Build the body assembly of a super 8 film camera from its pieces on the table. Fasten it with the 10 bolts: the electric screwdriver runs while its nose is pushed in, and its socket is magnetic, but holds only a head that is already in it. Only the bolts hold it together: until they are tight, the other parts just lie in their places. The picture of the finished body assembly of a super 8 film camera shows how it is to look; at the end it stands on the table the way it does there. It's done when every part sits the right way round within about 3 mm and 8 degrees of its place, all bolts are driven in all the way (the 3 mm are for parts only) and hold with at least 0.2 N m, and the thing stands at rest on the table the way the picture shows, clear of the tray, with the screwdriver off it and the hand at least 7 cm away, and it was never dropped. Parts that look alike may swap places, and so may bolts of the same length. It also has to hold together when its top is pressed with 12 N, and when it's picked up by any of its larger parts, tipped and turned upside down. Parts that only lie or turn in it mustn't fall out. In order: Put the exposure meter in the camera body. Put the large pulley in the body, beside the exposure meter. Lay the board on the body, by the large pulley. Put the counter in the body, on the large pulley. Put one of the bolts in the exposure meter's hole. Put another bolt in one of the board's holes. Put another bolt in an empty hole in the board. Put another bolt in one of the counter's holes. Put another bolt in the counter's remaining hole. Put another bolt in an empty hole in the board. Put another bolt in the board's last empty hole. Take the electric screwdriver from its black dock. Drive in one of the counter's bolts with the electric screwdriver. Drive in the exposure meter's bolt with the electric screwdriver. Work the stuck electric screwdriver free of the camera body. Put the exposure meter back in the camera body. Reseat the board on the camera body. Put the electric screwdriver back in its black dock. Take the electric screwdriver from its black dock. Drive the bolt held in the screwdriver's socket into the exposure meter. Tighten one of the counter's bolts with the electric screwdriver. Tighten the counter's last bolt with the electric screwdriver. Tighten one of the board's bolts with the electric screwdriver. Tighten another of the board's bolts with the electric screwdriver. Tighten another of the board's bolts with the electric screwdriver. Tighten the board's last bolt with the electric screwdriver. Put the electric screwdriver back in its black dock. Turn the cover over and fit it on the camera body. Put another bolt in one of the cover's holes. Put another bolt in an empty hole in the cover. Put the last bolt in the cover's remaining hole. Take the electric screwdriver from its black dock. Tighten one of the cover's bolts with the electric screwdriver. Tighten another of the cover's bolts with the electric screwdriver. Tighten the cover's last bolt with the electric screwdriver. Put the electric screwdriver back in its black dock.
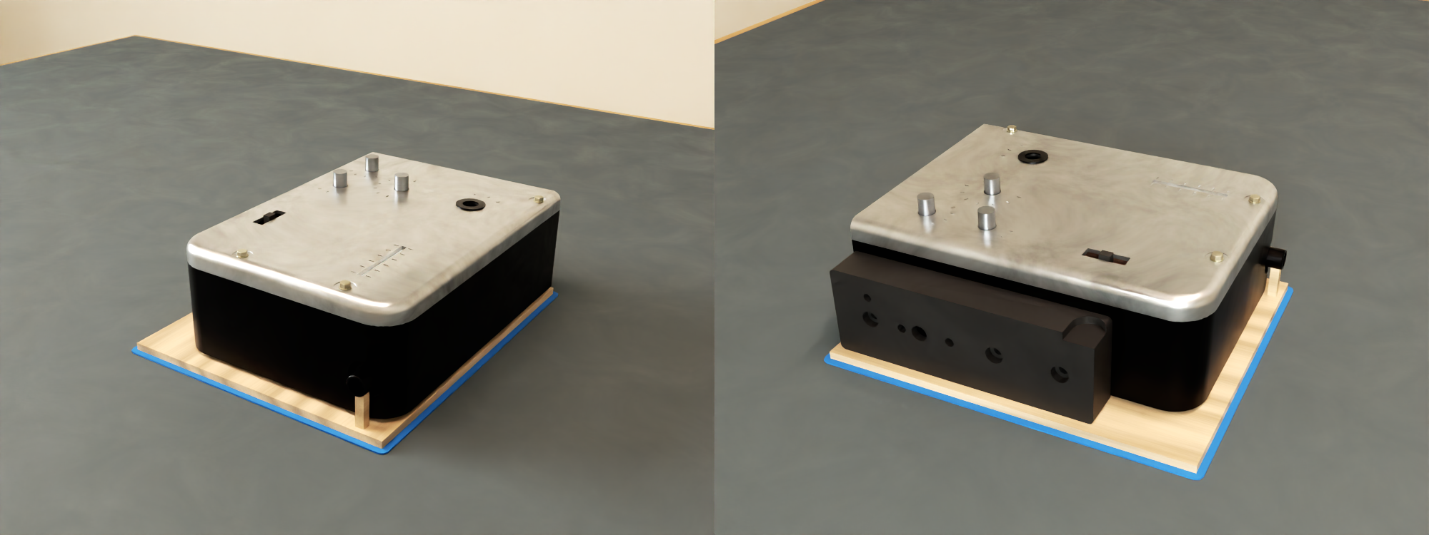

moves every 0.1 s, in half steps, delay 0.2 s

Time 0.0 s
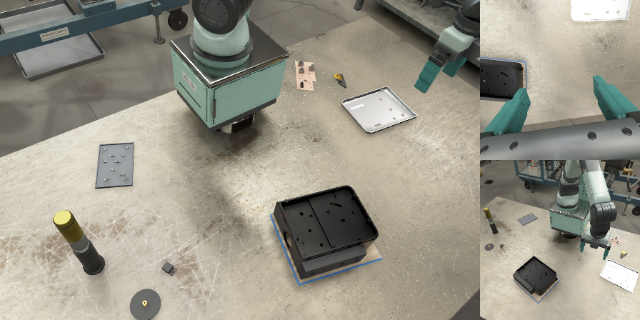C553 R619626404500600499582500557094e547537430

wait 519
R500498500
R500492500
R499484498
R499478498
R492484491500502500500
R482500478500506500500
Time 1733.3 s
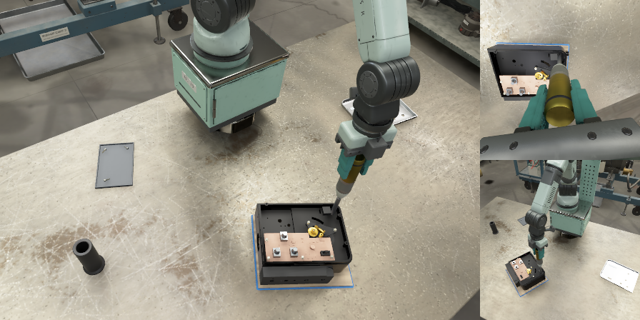C553 R570651357506599491596497526033e540538416

R506518501503500501500
R504518502501500502500
R504518502
hold
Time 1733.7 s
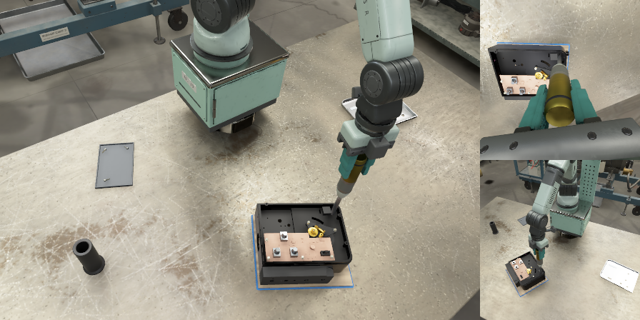C553 R571651357503600491597499526033e542538417

hold
hold
hold
hold
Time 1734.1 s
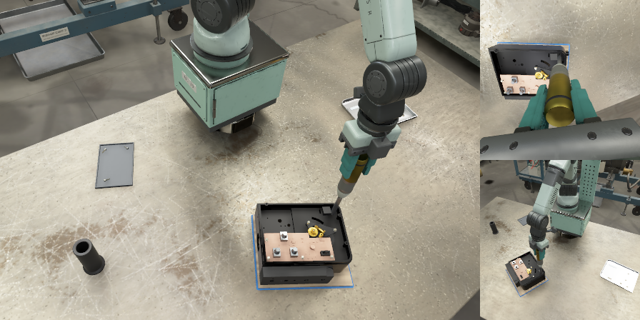C553 R571651357503600491597500526033e542539417

hold
hold
hold
R499518503502498499500
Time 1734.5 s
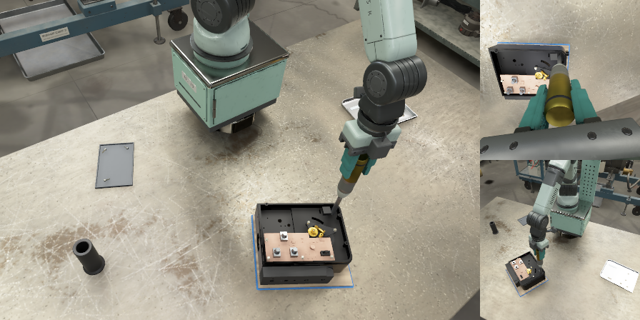C553 R571651357503600491597500526033e542539417

R499518503502488499500
R499518503502476499500
R499518503503470501500
R499518503501468502500
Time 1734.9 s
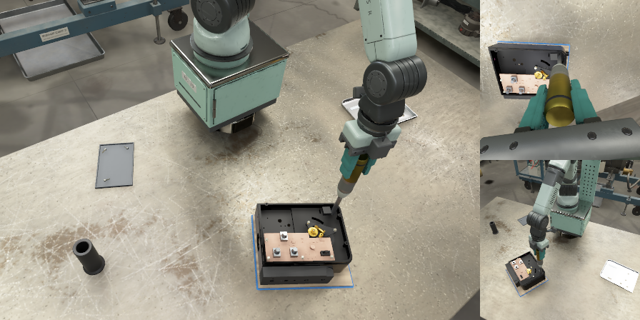C553 R571651357503600491596500530033e542538417

R499518503501468502500
R499518503501468502500
R498518501501468502500
R497518502501468502500
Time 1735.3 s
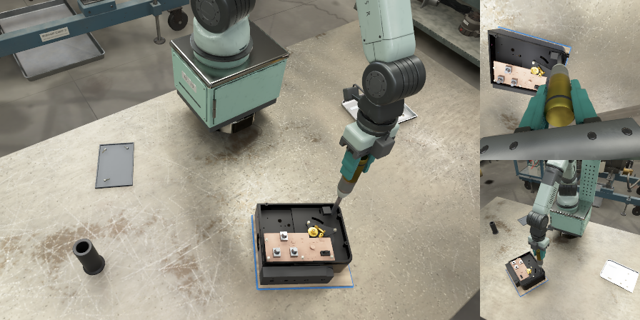C553 R571651357504600491585502553033e539538415

R497518502501468502500
R497518502501470502500
R497518502502470503500
R498518501502470503500
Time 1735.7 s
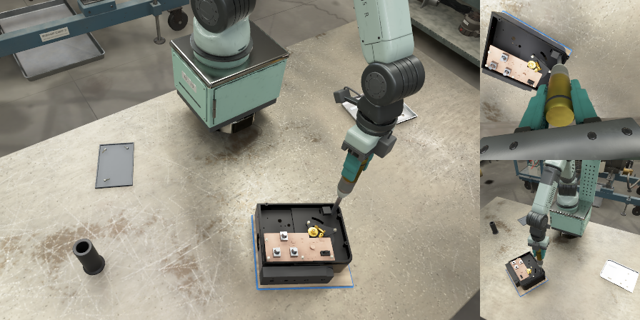C553 R571651357505600492570502571033e537537413

R497518502502482503500
R497518502501494502500
hold
hold
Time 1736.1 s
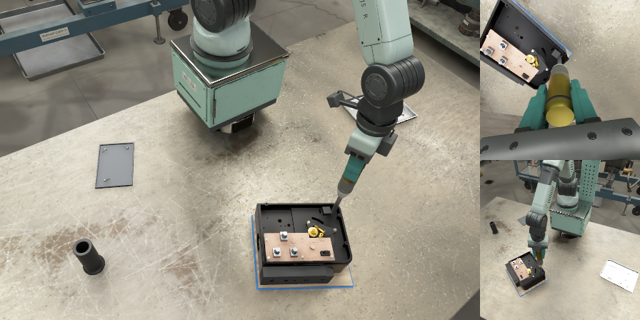C553 R572651357505600492558503582033e536537412

hold
hold
hold
hold
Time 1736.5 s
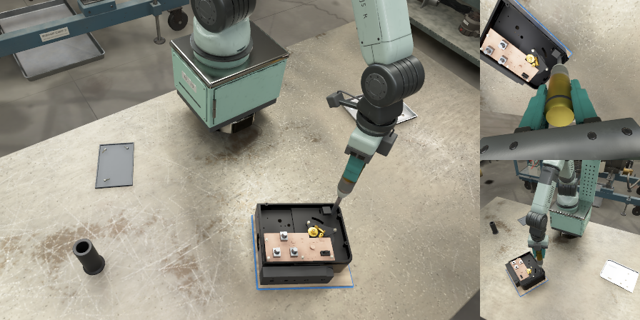C553 R572651357505600492558503582033e536537412

hold
hold
hold
hold
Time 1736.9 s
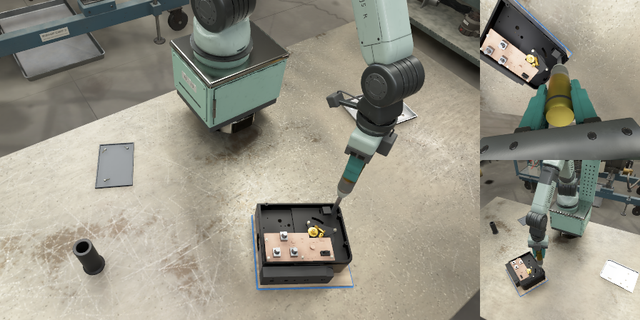C553 R572651357505600492558503582033e536537412

R498518501502500503500
hold
hold
hold
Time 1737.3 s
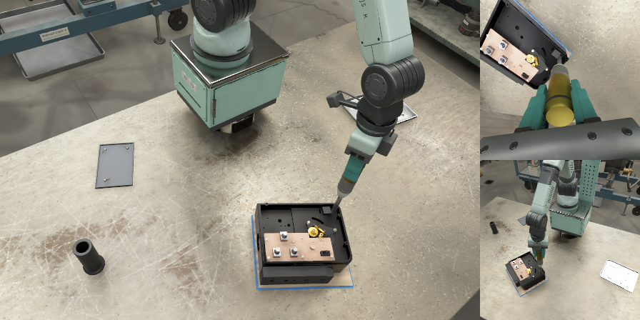C553 R572651357505600493557503582033e536538412

hold
hold
hold
hold
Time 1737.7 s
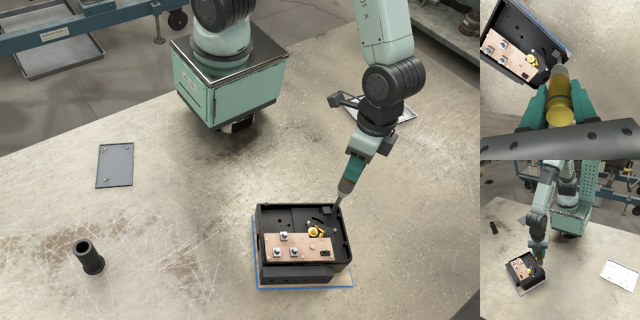C553 R572651357505600493557503582033e536538412

hold
hold
hold
hold
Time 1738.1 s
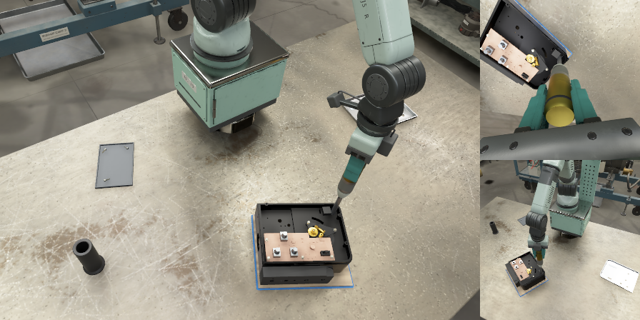C553 R572651357505600493557503582033e536538412

hold
hold
hold
hold
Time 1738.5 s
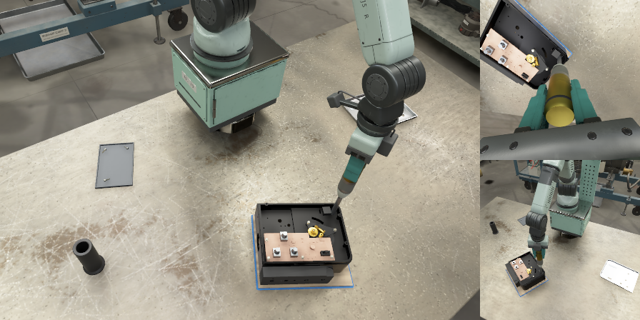C553 R572651357505600493557503582033e536538412

hold
hold
hold
hold
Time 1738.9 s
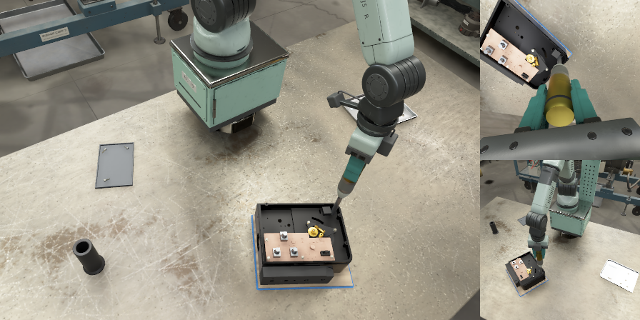C553 R572651357505600493557503582033e536538412

hold
hold
hold
hold
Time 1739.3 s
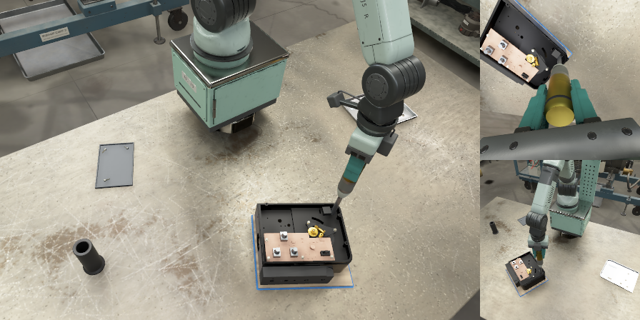C553 R572651357505600493557503582033e536538412

hold
hold
hold
hold
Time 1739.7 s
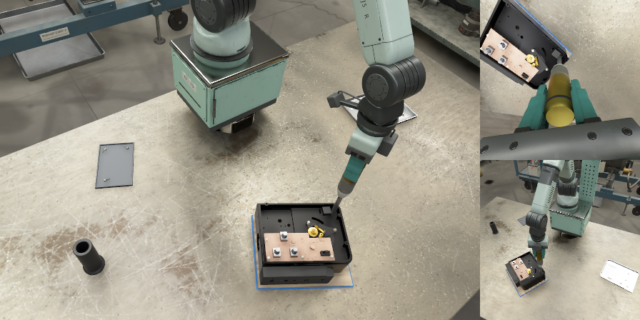C553 R572651357505600493557503582033e536538412

hold
hold
hold
hold
